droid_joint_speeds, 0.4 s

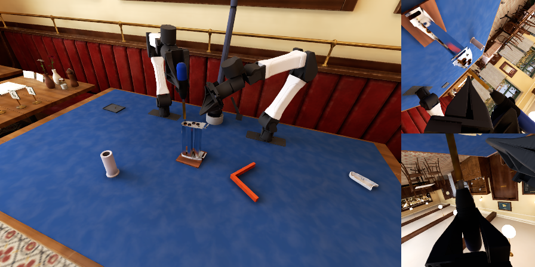R joints 41 -25 114 11 87 2, 343 -37 327, 71 69 -16, -69 72 4, 34. L joints 51 -25 127 18 84 -70, 310 27 215, 46 -74 -49, 58 -18 80, 0. Camera 900 226 560, -77 -26 -58, -35 94 4

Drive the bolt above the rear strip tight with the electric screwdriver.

[0.00, 0.00, 0.01, -0.01, 0.00, 0.00, 0.68, -0.06, -0.09, 0.06, -0.20, -0.03, 1.24, 1.00]
